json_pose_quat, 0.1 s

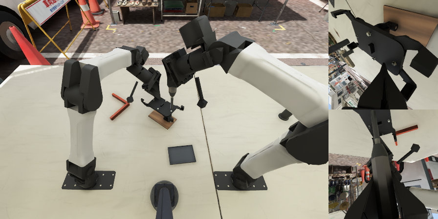R 335 -29 267, 51 55 -66, -73 68 1, 30. L 402 31 116, -13 -73 -67, 63 46 -63, 0. Camera -85 0 639, 62 0 -78, 0 -100 0
{"right": {"position": [0.335, -0.029, 0.267], "rotation": [0.375, -0.360, 0.837, 0.169], "gripper": 0.030}, "left": {"position": [0.402, 0.031, 0.116], "rotation": [0.080, 0.334, 0.850, -0.400], "gripper": 0.000}}

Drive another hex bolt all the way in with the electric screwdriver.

{"right": {"position": [0.337, -0.030, 0.267], "rotation": [0.378, -0.357, 0.838, 0.166], "gripper": 0.020}, "left": {"position": [0.402, 0.030, 0.116]}}
